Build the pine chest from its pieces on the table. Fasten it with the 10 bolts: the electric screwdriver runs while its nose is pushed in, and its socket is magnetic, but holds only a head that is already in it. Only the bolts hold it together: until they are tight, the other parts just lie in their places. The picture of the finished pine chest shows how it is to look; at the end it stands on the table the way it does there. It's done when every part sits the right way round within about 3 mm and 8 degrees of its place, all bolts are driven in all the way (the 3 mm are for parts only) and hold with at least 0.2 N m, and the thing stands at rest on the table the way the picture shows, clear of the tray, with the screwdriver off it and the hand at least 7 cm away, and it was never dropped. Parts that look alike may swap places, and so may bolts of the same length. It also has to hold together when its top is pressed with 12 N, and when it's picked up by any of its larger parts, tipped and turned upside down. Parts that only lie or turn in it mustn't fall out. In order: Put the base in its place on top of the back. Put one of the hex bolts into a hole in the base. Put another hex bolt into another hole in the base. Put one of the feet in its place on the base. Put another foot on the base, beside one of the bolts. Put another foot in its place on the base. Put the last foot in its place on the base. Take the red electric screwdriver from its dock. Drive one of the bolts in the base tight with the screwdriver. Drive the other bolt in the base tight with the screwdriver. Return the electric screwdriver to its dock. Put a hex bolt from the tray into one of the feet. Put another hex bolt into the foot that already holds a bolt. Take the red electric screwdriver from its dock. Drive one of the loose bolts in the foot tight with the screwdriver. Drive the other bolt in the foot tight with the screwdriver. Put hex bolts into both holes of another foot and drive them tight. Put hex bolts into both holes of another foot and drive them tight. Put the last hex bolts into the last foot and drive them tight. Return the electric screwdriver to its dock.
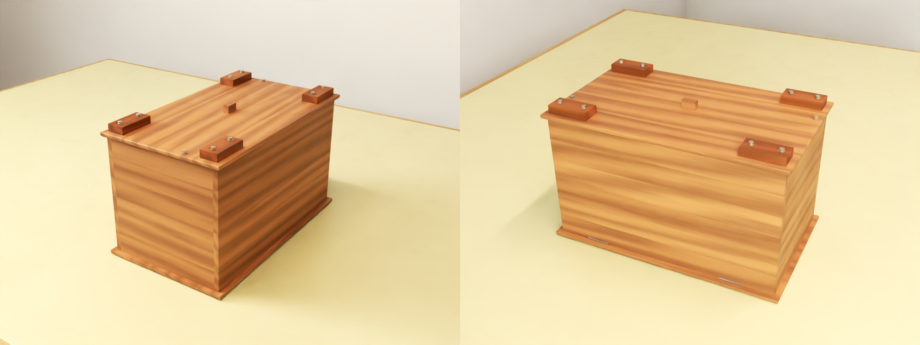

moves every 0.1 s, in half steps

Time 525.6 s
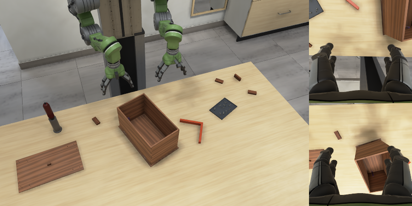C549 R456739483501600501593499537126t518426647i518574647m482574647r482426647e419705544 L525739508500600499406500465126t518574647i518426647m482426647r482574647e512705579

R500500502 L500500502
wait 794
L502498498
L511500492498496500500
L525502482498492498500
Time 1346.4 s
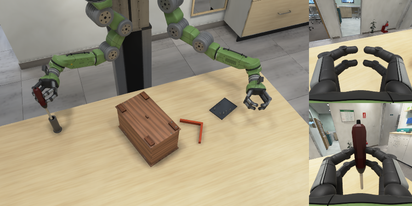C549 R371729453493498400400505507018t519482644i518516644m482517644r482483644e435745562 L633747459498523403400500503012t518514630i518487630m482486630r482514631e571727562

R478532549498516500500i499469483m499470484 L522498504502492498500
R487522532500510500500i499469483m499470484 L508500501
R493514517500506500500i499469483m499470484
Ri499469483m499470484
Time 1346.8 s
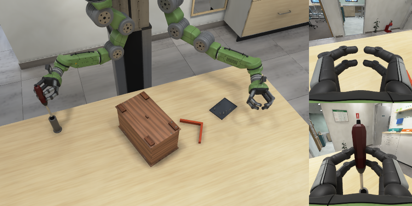C549 R368734461484497401401505515018t519482644i518516644m482517644r482483644e441746566 L636748459501525403400501499012t518514630i518487630m482486630r482514631e572726562

Ri499469483m499470484
Ri499469483m499470484
Ri499469483m499470484
Ri499469483m499470484
Ri499469483m499470484
Ri499469483m499470484
Ri499469483m499470484
Ri499469483m499470484
Ri499469483m499470484
Ri499469483m499470484
Ri499469483m499470484
Ri499469483m499470484
Ri499469483m499470484
Ri499469483m499470484
Ri499469483m499470484
Ri499469483m499470484
Ri499469483m499470484
Ri499469483m499470484
Ri499469483m499470484
Ri499469483m499470484
Ri499469483m499470484
Ri499469483m499470484
Ri499469483m499470484
Ri499469483m499470484
Ri499469483m499470484
Ri499469483m499470484
Ri499469483m499470484
Ri499469483m499470484
Ri499469483
Ri499469483
Ri499469483
Ri499469483
Ri499469483
Ri499469483
Ri499469483
Ri499469483
Ri499469483
Ri499469483
Ri499469483
R498502502i499469483
R500508502i499469483
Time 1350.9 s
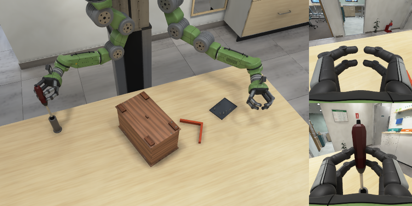C549 R368735461484497401401505516018t519482644i518516644m482517644r482483644e441746566 L636748459501525403400501499012t518514630i518487630m482486630r482514631e572726562

R500518502i499469483
R498530502i499469483
R498540500i499469483
R498548500i499469483
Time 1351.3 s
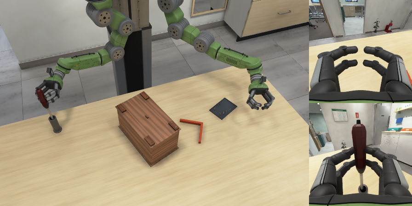C549 R368741461484497401401505516018t519482644i518516644m482517644r482483644e442748566 L636748459501525403400501499012t518514630i518487630m482486630r482514631e572726562

R500556500i499469483
R498556502i499469483
R498554502
R498550502
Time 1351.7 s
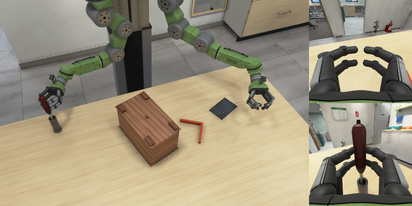C549 R368753460484497401401505516018t519482644i518516644m482517644r482483644e441751566 L636748459501525403400501499012t518514630i518487630m482486630r482514631e572726562

R500546502
R500536502
R498528502
R498522502
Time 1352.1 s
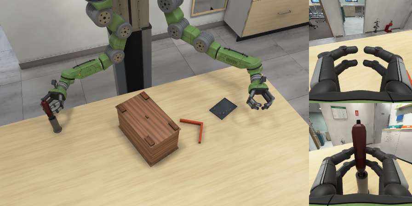C549 R368761460484497401401505516018t519482644i518516644m482517644r482483644e441753566 L636748459501525403400501499012t518514630i518487630m482486630r482514631e572726562

R498518502
R498514502
R498512502
R498510500
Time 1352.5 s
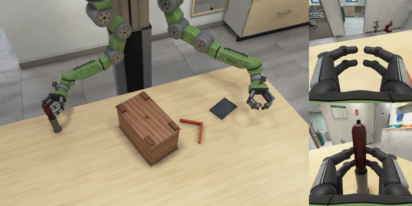C549 R368765461484497401401505516018t519482644i518516644m482516644r482483644e441754565 L636748459501525403400501499012t518514630i518487630m482486630r482514631e572726562

hold
Rm499470485
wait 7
R498502500t500515494i500477490m500478491r500523490
Rt500504499i500493498m500493498r500507498
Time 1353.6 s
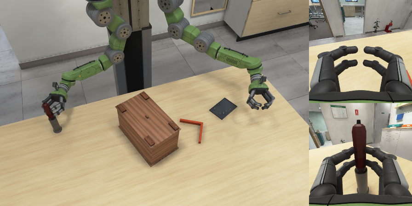C549 R368765461484497401401505516018t519482645i518516644m482517645r482482644e441754565 L636748459501524403400501499012t518514630i518487630m482486630r482514631e572726562

R498502498t500499500i500501500m500501500r500499500
Rt500499500m500501500r500499500
Rt500499500i500501500m500501500r500499500
Rt500498500i500501500m500502500r500499500
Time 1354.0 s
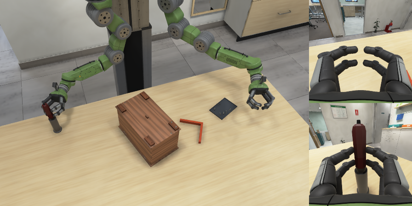C549 R368765460484497401401505516023t519479645i518518645m482519645r482480645e440754565 L636748459501525403400501499012t518514630i518487630m482486630r482514631e572726562

Rt500493500i500508500m500508500r500493500
Rt500486501i500518501m500516501r500485501
Rt500485501i500518501m500517501r500483501
Ri500513501m500512501r500488501
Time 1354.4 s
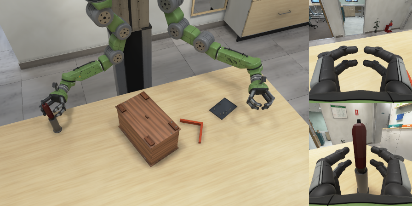C549 R368765460484497401401505516054t519464646i518535646m482535646r482465646e440754565 L636748459501525403400501499012t518514630i518487630m482486630r482514631e572726562

Rr500494501
Rm500503501
Rt500499500
Rm500501500
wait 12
R499500508
R500500514
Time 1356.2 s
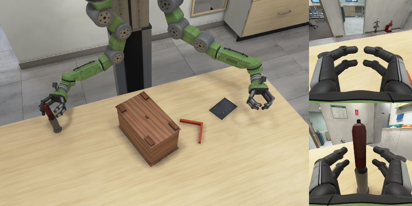C549 R368765460484497401401505516061t519462646i518539646m482539646r482461647e441754565 L636748459501525403400501499012t518514630i518487630m482486630r482514631e572726562

R502500525
R504500537
R504500547
R505500554
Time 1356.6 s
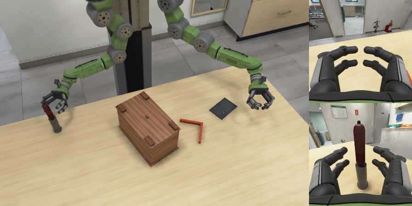C549 R369765468484497401401505516061t519461646i518539646m482539646r482461647e445753567 L636748459501525403400501499012t518514630i518487630m482486630r482514631e572726562

R506500552
R505500543
R503500531
R501498518
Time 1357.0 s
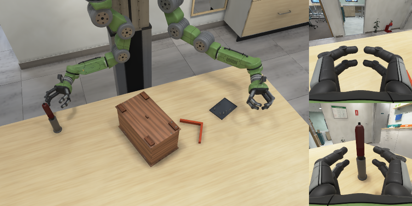C549 R370765476484497401401505516061t519461646i518539646m482539646r482461647e451752566 L636748459501525403400501499012t518514630i518487630m482486630r482514631e572726562

R498500510
hold
hold
hold
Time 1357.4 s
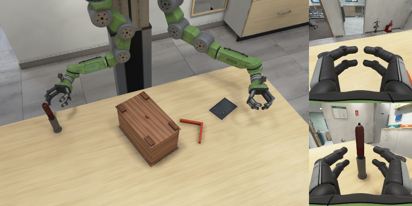C549 R370765478484497401401505516061t519461646i518539646m482539646r482461647e451752566 L636748459501525403400501499012t518514630i518487630m482486630r482514631e572726562

Re502510502
Le500498500
hold
hold
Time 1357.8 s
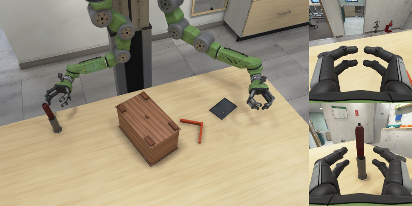C549 R370765478484497401401505516061t519461646i518539646m482539646r482461647e451752566 L636747459501524403400501499012t518514630i518487630m482486630r482514631e572726562

hold
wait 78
R498500500
R500498498502504502500
R503498496501506504500
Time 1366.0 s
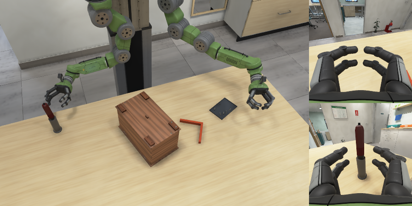C549 R370765477484497401401504516061t519461646i518539646m482539646r482461647e452752567 L636748459501525403400501499012t518514630i518487630m482486630r482514631e572726562

R503498496503508505500
R503500494504508503500
R501500494502508502500
R501502496502506502500
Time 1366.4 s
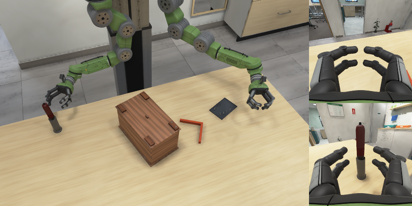C549 R371765476478499403403501522061t519461646i518539646m482539646r482461647e454751569 L636748459501525403400501499012t518514630i518487630m482486630r482514631e572726562

hold
hold
hold
hold
Re502512502
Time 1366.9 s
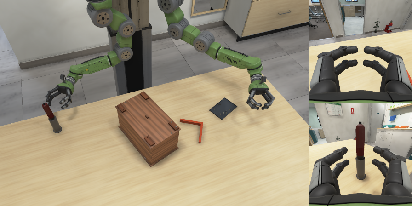C549 R371765476477500403403500523061t519461646i518539646m482539646r482461647e454751570 L636748459501525403400501499012t518514630i518487630m482486630r482514631e572726562

Le500500500
hold
hold
hold
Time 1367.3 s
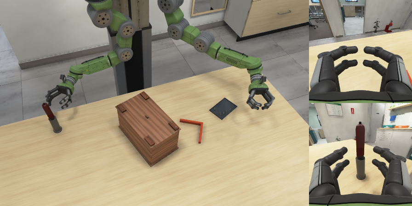C549 R371765476477499403403500523061t519461646i518539646m482539646r482461647e454752570 L636748459501525403400501499012t518514630i518487630m482486630r482514631e572726562

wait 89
R498500500
R496500497
R495500493
R494500489500498500500
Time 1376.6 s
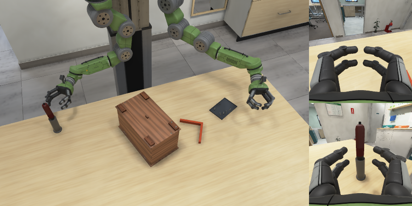C549 R371765475476499403403500524061t519461646i518539646m482539646r482461647e453752570 L636748459501525403400501499012t518514630i518487630m482486630r482514631e572726562

R494500485
R495500483500496500500
R493500481
R493500481500498500500
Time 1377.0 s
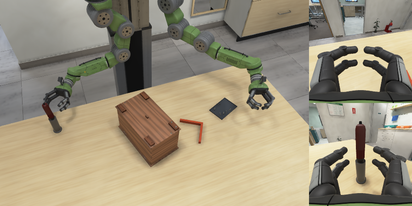C549 R370765470479499402402500521061t519461646i518539646m482539646r482461647e450753569 L636748459501525403400501499012t518514630i518487630m482486630r482514631e572726562

R493500481500498500500
R493500483500496500500m500499500
R493500483
R493500483i500499500
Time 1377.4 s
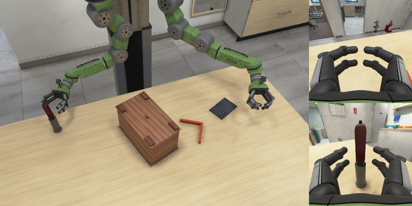C549 R369765467481499402402500519061t519461646i518539646m482539646r482461647e446754568 L636748459501525403400501499012t518514630i518487630m482486630r482514631e572726562

R495500483500498498500t500502500i500497500m500497500r500503500
R495500483t500507500i500490499m500490499r500511499
R495498483t500515498i500479496m500479496r500521496
R494500485t500524494i500468490m500468490r500532490
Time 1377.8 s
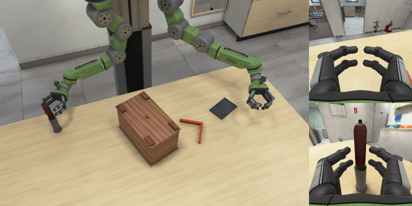C549 R368765463482499402402501518043t519469646i518528645m482528645r482472645e443755567 L636748459501525403400501499012t518514630i518487630m482486630r482514631e572726562

R496500487t500498501i500504502m500504501r500495501
R496500487t500493503i500511505m500511505r500489504
R494500487t500488503i500519505m500518505r500484504
R495500491i500508501m500509501r500493501
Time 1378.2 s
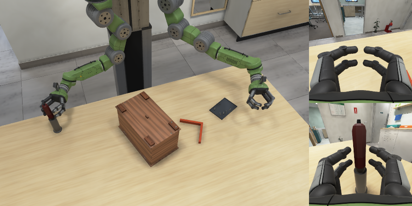C549 R368765460482499402402501518042t519470647i518529647m482529647r482470647e441755566 L636748459501524403400501499012t518514630i518487630m482486630r482514631e572726562

Ri500503500m500503500r500498500
hold
hold
hold
hold
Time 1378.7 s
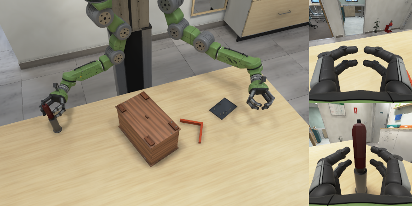C549 R368765460482500402402501518048t519468647i518532647m482532647r482468647e441755566 L636748459501524403400501499012t518514630i518487630m482486630r482514631e572726562

Re502524502
Le500500500
hold
hold
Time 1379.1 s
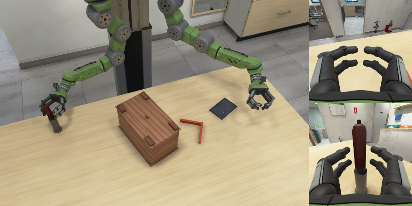C549 R368765460482500402402501518048t519468647i518532647m482532647r482468647e441757566 L636747459501525403400501499012t518514630i518487630m482486630r482514631e572726562

hold
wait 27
Ri500499500m500499500
R500500500t500505500i500493499m500493499r500507499
R502500500t500510498i500485497m500485497r500515497
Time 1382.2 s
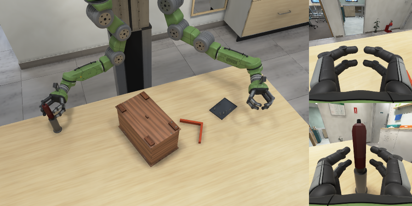C549 R368765459482500402402501518045t519469647i518530647m482530647r482469647e441757566 L636748459501525403400501499012t518514630i518487630m482486630r482514631e572726562

Rt500515496i500479494m500479494r500521494
Rt500501501i500500501m500500501r500500501
Rt500497502i500504502m500503502r500497502
Rt500507498i500488497m500488497r500512497
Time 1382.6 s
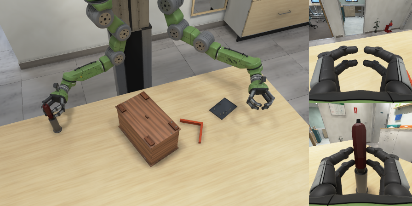C549 R368765459482500402402501518031t519475646i518523646m482523646r482477646e441757566 L636748459501525403400501499012t518514630i518487630m482486630r482514631e572726562

Rt500521492i500471488m500471488r500529488
Rt500526488i500464481m500464481r500536481
Rt500524489i500466482r500535482
Rm500466482
